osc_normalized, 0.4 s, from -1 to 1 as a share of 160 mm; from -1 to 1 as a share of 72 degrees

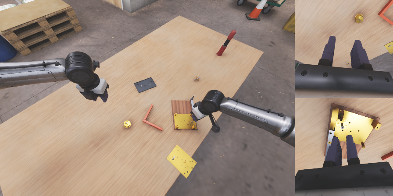R 487 -230 113, -5 3 -100, -56 82 6, 14. L 447 246 285, 0 0 -100, 1 -100 0, 34. Base. Head 8 60. Camera 224 8 718, 49 7 -87, 14 -99 0

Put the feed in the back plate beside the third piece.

[0.000, 0.000, 0.000, 0.000, 0.000, 0.000, 0.71, 0.000, 0.000, 0.000, 0.000, 0.000, 0.000, 0.27, 0.241, 0.342, 0.001, 0.000, 0.000]
